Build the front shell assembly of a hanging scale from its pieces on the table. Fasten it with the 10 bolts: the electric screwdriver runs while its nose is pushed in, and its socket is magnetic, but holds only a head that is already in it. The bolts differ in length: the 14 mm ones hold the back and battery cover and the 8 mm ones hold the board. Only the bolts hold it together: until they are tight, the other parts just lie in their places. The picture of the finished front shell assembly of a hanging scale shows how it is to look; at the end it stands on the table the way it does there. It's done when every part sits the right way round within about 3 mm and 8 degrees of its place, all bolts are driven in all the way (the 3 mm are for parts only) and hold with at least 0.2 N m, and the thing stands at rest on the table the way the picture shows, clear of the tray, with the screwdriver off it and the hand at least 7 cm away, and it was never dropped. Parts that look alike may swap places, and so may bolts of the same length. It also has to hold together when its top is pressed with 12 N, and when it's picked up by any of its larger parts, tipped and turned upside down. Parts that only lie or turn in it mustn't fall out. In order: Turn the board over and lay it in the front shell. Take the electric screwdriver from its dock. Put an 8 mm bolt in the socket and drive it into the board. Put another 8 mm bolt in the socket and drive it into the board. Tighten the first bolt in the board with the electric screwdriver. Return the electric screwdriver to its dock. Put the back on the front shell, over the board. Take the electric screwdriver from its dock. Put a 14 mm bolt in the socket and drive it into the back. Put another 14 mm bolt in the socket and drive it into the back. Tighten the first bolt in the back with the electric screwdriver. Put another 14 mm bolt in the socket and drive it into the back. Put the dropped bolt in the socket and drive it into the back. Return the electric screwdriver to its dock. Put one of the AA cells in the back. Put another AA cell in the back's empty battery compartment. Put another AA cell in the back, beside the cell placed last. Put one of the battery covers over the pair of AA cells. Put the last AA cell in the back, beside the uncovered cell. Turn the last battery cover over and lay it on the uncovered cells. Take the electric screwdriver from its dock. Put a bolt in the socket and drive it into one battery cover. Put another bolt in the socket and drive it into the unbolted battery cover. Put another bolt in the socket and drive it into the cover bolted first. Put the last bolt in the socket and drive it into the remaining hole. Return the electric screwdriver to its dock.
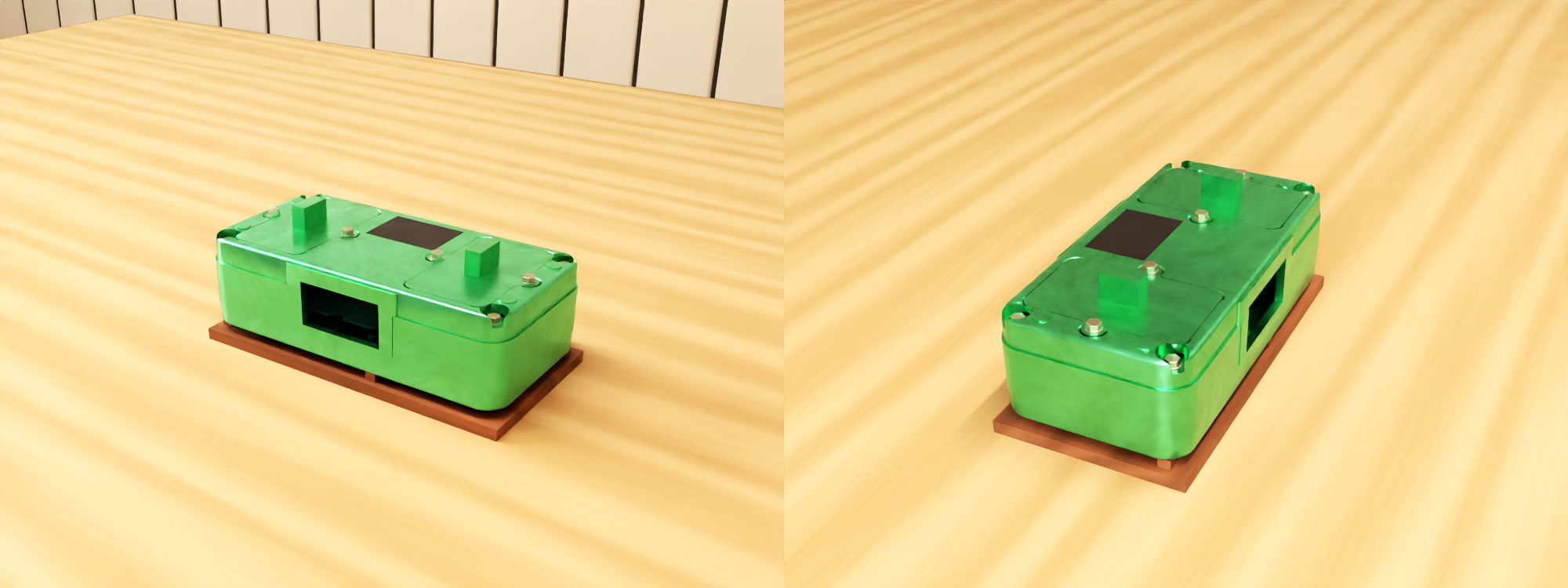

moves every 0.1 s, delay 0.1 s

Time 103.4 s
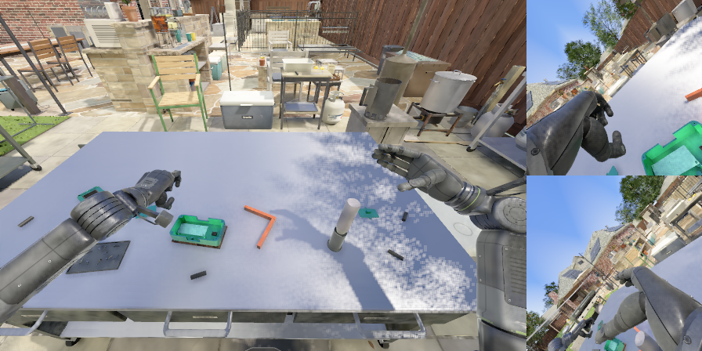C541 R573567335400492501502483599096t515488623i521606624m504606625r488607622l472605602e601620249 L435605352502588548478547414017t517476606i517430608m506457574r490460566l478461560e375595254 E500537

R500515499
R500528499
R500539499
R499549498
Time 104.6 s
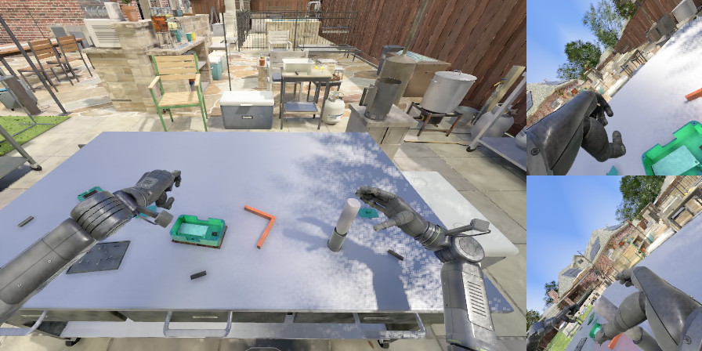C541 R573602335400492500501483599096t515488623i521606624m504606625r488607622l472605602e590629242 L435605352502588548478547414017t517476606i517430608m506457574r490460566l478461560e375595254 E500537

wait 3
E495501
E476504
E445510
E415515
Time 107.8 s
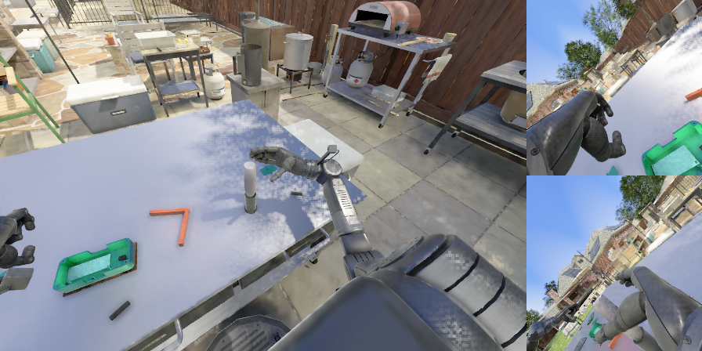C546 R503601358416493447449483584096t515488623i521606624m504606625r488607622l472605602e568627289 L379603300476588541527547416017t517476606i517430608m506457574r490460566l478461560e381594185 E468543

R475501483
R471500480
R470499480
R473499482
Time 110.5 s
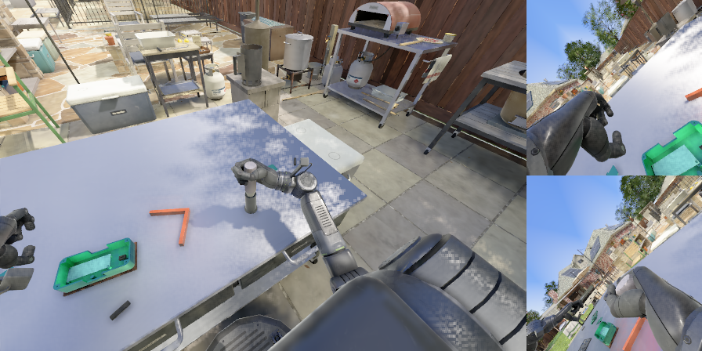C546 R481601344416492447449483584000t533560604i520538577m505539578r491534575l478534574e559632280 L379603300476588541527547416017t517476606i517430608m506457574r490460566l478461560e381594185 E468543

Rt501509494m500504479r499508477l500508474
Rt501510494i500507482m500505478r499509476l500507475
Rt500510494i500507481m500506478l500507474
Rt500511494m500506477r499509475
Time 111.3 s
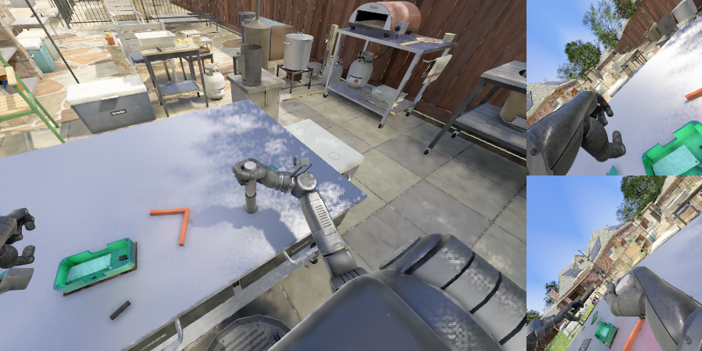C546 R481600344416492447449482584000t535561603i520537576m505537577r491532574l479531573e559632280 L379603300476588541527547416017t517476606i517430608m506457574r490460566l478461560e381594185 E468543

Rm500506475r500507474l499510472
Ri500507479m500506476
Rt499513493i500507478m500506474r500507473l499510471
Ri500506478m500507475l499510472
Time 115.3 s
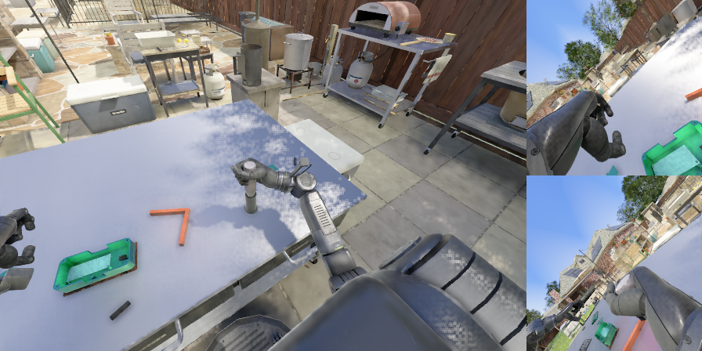C546 R481600344416492446448481584000t535562604i520535576m506536576r491530573l479529572e559632280 L379603300476588541527547416017t517476606i517430608m506457574r490460566l478461560e381594185 E468543

Rm500508475l498511473
hold
hold
hold
hold
hold
hold
Rt497512493
hold
hold
Ri500507476
hold
hold
hold
hold
Rm499508475
Rt498512492
Ri499507476
hold
hold
Rm500508475
Rt499512493i500507476
hold
hold
hold
hold
Rt498513492
Rr498509474
Rt498513491
hold
Rr499509474
hold
hold
Ri501507476
hold
hold
hold
hold
hold
Ri500507476
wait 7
Rr499509474
hold
hold
hold
R503497500 Lt501494500i501506500
R503490500 L501500499t500489500i501511500
R503479500 L500503496499499499500t500499500i500502499l501500499
R502467500 L500505494497499498500t500497499i500503498m500500498r500500498l501500498
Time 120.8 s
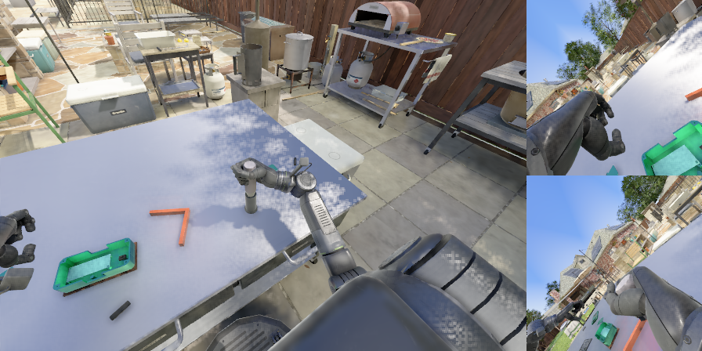C546 R481600344416491446448482584000t535562604i520535576m505535576r491530573l479529572e559632280 L379603300476588541527547416009t518471606i518436608m506457574r490460566l478461560e382593184 E468543

R501460499 L499508492496498497500t501495498i501504497m500500497r500500497l501500497
R500458499 L497511490496498497500t501493498i501506498m500500497r500500497
R497460499500500499500m500508475 L496514488495497496500t501494498i501505499m500500497r500500497l500500497
R493460499500499499500 L495517486494497495500t500496499i500504500m500500497r500500497
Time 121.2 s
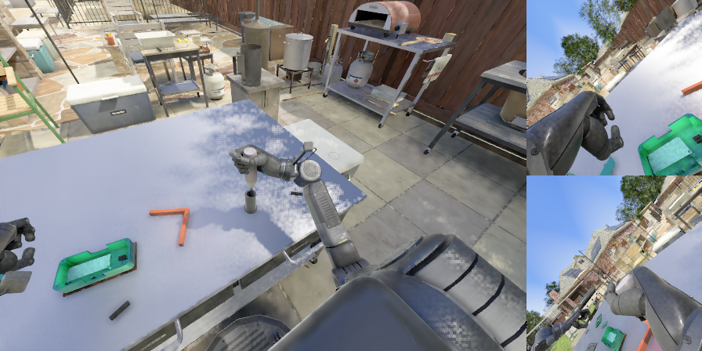C546 R481586344416492447449483584000t535562604i520535576m505535576r491530573l479529572e561630285 L378607297478591536531542415001t518465604i519441605m506457571r490460563l479461557e381593183 E468543

R481463499499497498500 L495519484493496494500t500497499i500504499m500500497r500500497l500500498
R464467499498494498500l498511473 L494520484492496494500t500497499i501504499m500500497r500500497l500499498
R452470498498492498500 L494520484492496495500t500497499i500504499m500500497l500499498
R447469498498491498500 L493521484492496494500t499504503i499496503m500500503r500500503l500500502
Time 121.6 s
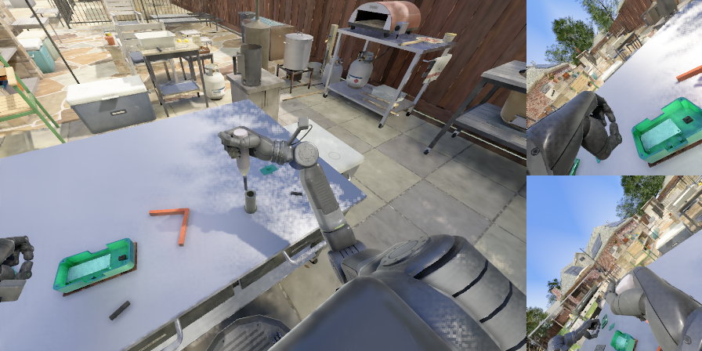C546 R474571344418492443445485582000t535563604i520535575m505535576r491530573l479529571e559626297 L376614291484595527538531413000t518460603i519446605m506457567r490460560l479461554e381590179 E468543

R447469498498491497500 L494521483492496494500
R449469497498492497500t497512492 L495521484492496494500
R449469496498492497500 L496521484492496494500t500502501m500500502r500500502l500500502
R451470498498492497500 L495520484493496495500m500500502r500500502
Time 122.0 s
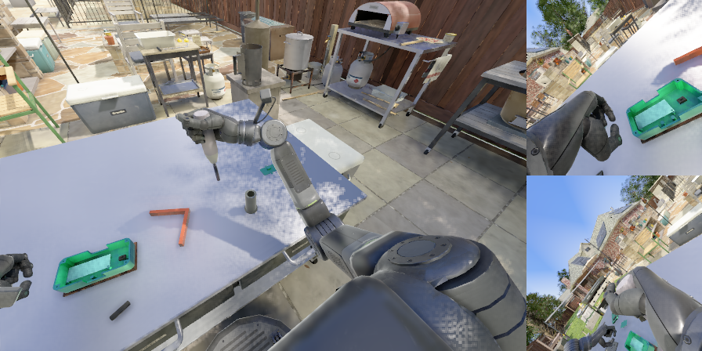C546 R453560343426492433434490574000t535563604i520535575m505535576r491530573l479528571e544618311 L373624284490598515545518412000t517464606i518442607m507457570r490460562l479461556e381589176 E468543

R450470498498491497500 L496517484493496495500m500500502r500500502l500500502
R450470497498491498500e464463525 L496515486494497496500m500500502r500500502l500500502
R452471496499492498500e473459526 L498511489495498496500m500500502r500500502
R456472497499493498500t498512492e477456524 L499509491496498497500
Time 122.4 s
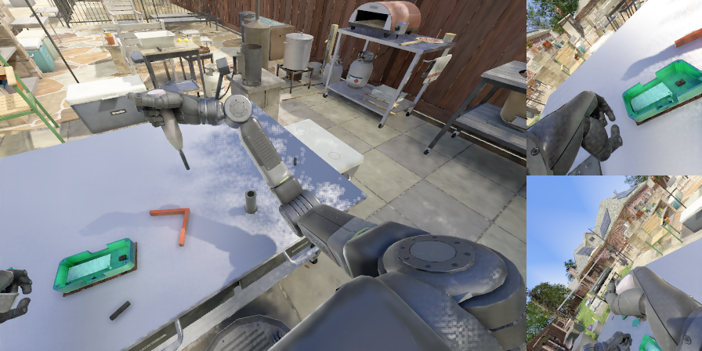C546 R433548342435491425425494566000t535563604i520535575m505535576r491530573l479528571e528605321 L371631277497600506550506414000t518465606i518442608m507457572r490460565l479461558e382587174 E468543

R467477498499495498500e480463517 L500505494m500499502
R479484499499497498500 L500504496498499499500
R490491499
L501499499
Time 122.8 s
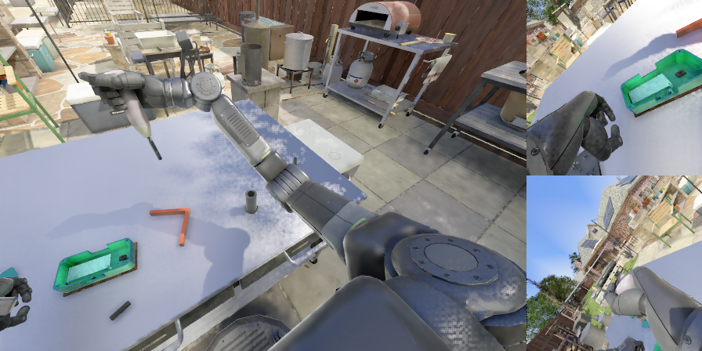C546 R419540341441491420419497559000t535563603i520535575m505535576r491530573l479528571e520591328 L371635275500600501552501415001t518465606i518442608m507457574r490460566l479461559e382587173 E468543

hold
hold
Rt498512492l499512473
R501498500
hold
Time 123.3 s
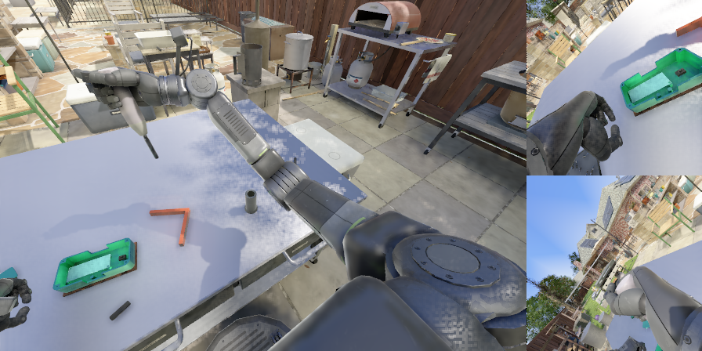C546 R417539341441490420419497559000t535563603i520535575m506535576r491530572l480528571e518591328 L371635274500600501552501415001t518465606i518442608m507456574r490460566l479461559e382587173 E468543

Rt499512493 B500502500
Rl498512473 B499510500
B498521500
Rr499510474 B496532500
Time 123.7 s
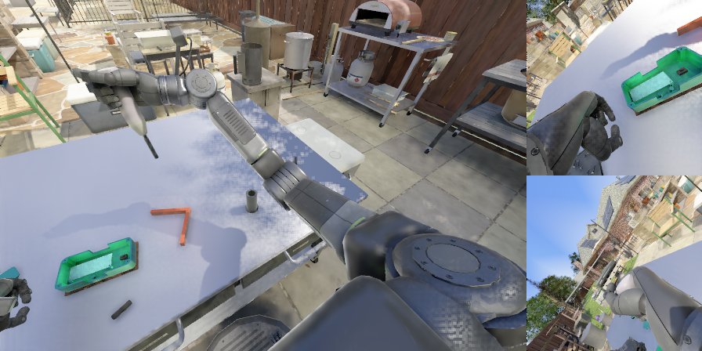C546 R417539341441490420420497559000t536563604i520535575m506535575r491530572l479528571e518590327 L370635274500600501552501415001t518465606i518442608m507456574r490460566l479461559e381587173 E468543

R496498495502499499500t498512492 B495542500
B494550500
R499498497 B494555500
Rr499510474 B494559500
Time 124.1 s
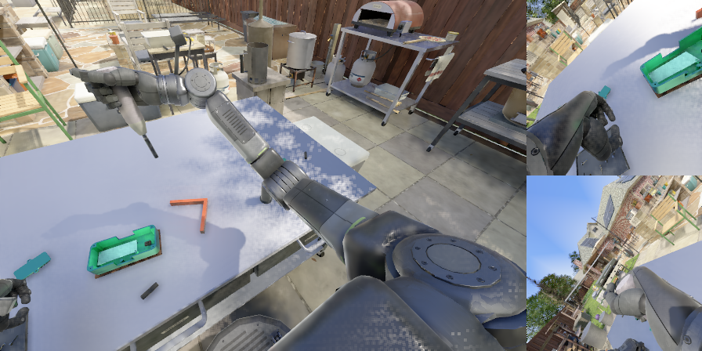C546 R417539340442491419419497559000t536563604i520535575m506535575r491529572l480528570e520590330 L371635274500600501552501415001t518465606i518442608m507456574r490460566l479461559e384587175 E468543

Rt498512492 B493560500
B493559500
B494555501
B495550500
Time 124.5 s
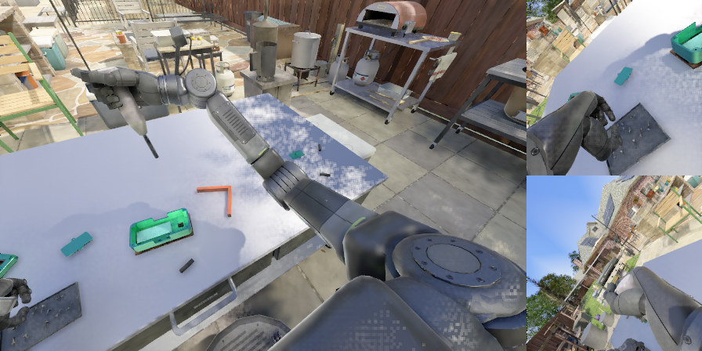C546 R417539341442491419419497559000t536563604i520535575m506535575r491529572l480527570e521590330 L371635274501600501552501415001t518465606i518442608m507456574r490460566l479461559e385587176 E468543

Rm499509475 B495543500
B496534500
Rt498512492 B498523500
B499512500
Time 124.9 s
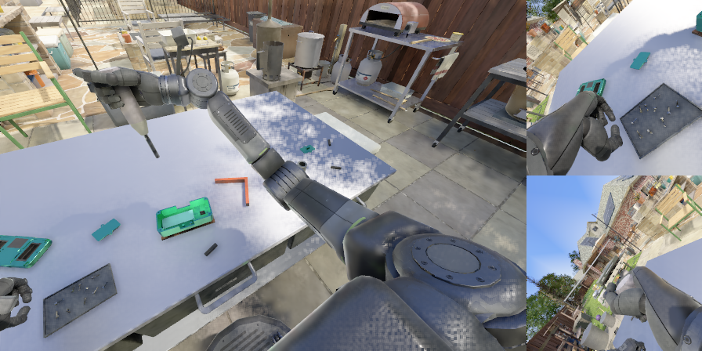C546 R418539341442491419419497559000t536563604i520535575m505534575r491529572l480527570e520590330 L372635275501600501552501415001t518465606i518442608m507456574r490460566l479461559e384587175 E468543

hold
hold
Rr498510474
hold
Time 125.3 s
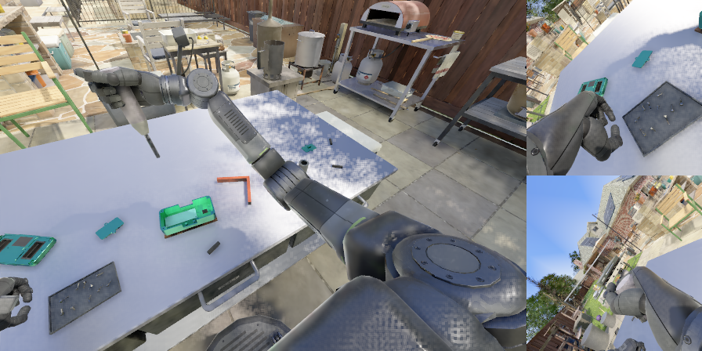C546 R418539341442491419419497559000t536563603i520535575m505534575r491529572l480527570e518590328 L371635275500600501552501415001t518465606i518442608m507456574r490460566l479461559e382587173 E468543

Rm500509475
Rt498512491
hold
hold
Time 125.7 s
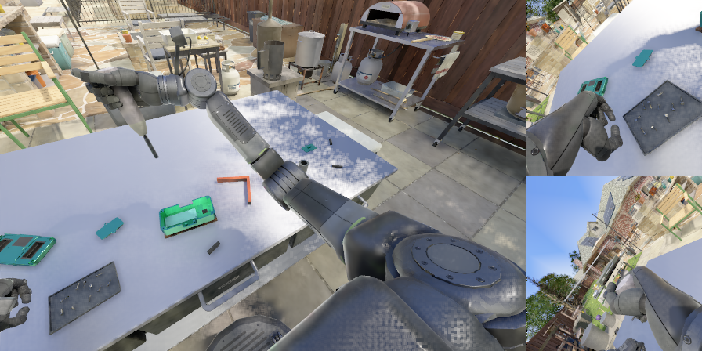C546 R417539341442491419419497559000t536563603i520535575m505534575r491529572l480527570e518590328 L371635274500600501552501415001t518465606i518442608m507456574r490460566l479461559e382587173 E468543

hold
Rt498511493r499510474l498514475
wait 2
E503501
E520502
Rt498511493 E548505
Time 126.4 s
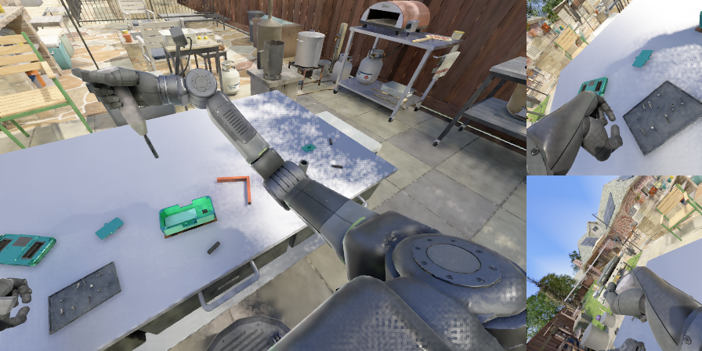C546 R417539341442491419419497559000t536564603i520535575m505534575r491529572l480527570e518590328 L371635275500600501552501415001t518465606i518442608m507456574r490460566l479461559e382587174 E468543

E582508
E613512
Rl498514476 E636514
Rt498511493 E649515
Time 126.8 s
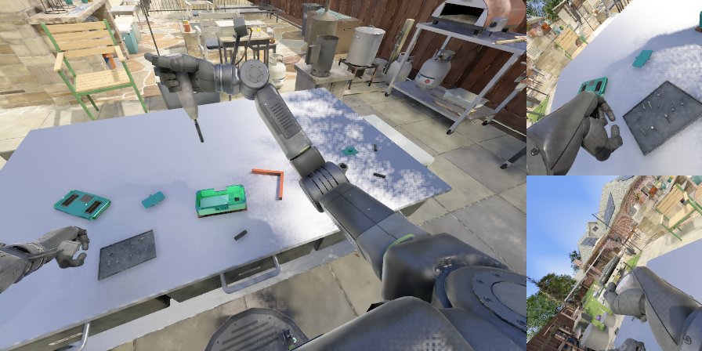C548 R451538359422491438438497579000t536563603i520535575m505534575r491529572l480527570e544589319 L388634308501600501527501404001t518465606i518442608m507456574r490460566l479461559e371586208 E484545

E648515
E636514
E612512
E580508
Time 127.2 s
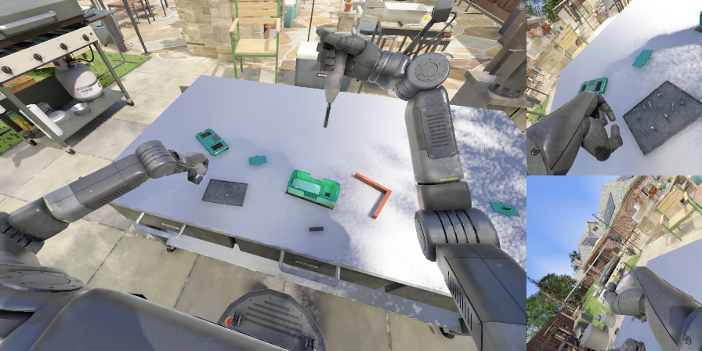C552 R535537364401491495495497600000t536563603i520535575m505534575r491529572l480527570e588588277 L454633359501600500466501406001t518465606i518442608m507456574r490460566l479461559e382585287 E519549

hold
hold
hold
Rt498511494l497514477
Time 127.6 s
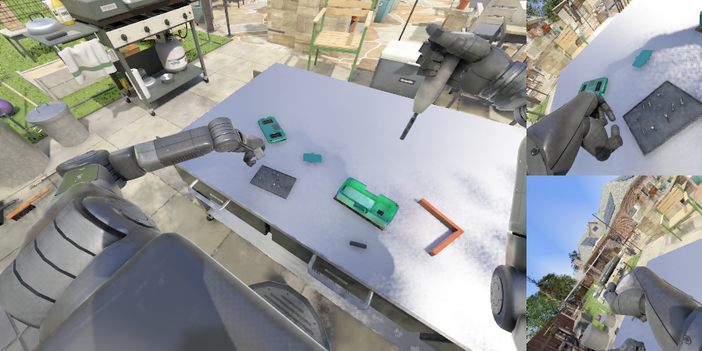C553 R570537349403491522522497597000t536563603i520535575m505534575r491529572l480527569e597588252 L491633366501600500442501419001t518465606i518442608m507456574r490460566l479461559e402584317 E535550

hold
hold
hold
hold
hold
Rt497512492
hold
hold
hold
Rt498512492
hold
hold
Rl498514478
hold
Rt498512491
hold
hold
hold
hold
Rt498511493
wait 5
Rl497514479
hold
hold
hold
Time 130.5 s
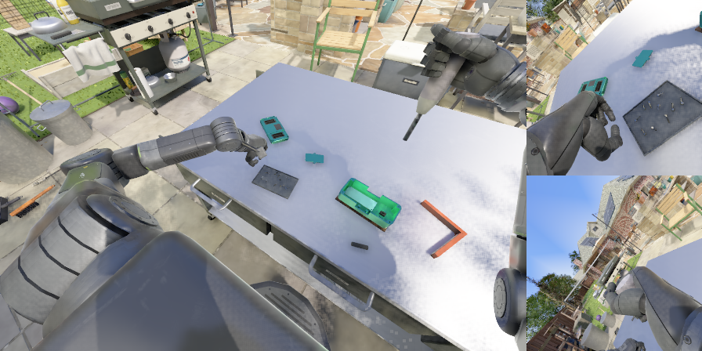C553 R571537349403491523523497597000t536563603i519535575m505534575r491528572l480527569e597588251 L492633367501600500441501419001t518465606i518442608m507456574r490460566l479461559e403584318 E535550

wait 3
Rr498510474
hold
hold
Rt498510493
hold
hold
Rt498510494
hold
hold
Rl498513478
hold
hold
Rr499511474
hold
hold
Li500499500
L501499498500502500500
L501500497500504500500
L502501495500508500500
L503503493500512500500
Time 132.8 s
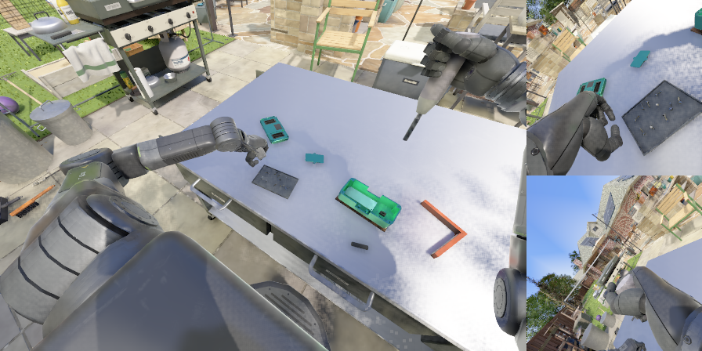C553 R571537349403491523523497597000t536563603i520535575m505534575r491528572l480527569e597588251 L492633366501600500439500421001t518465606i518441608m507456575r490460566l479461559e402584318 E535550

L506505491500518500500
L508507489500523500500
L509508488501527500500
L509509488501529499500
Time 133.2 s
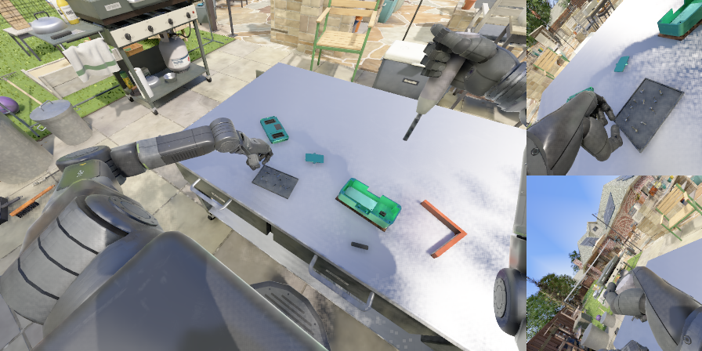C553 R571537349403491523523497597000t536563603i520535575m505534575r491528572l480527569e598588251 L494636362500600499419500441001t518465606i518441608m507456575r490460566l479461559e402582318 E535550

L508508488500529499500
L507507488500527499500
L506506490500522500500
L505505492500518500500
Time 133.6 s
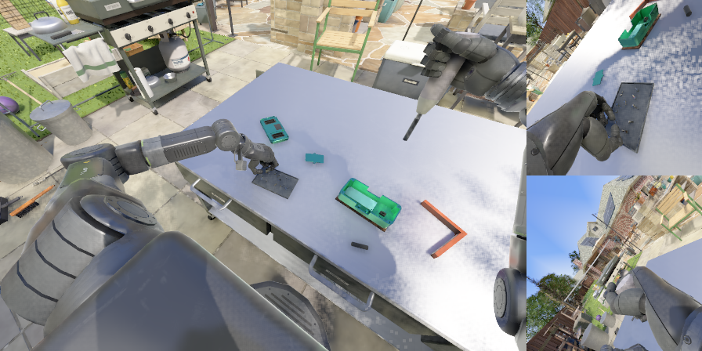C553 R571537349403491523523497597000t536563603i520535575m505534575r491528572l480527569e598588251 L497640358501600499403501475001t518465606i518441608m507456575r490460566l479461559e403582320 E535550

L504504494500512500500
L502504496500506500500
hold
hold
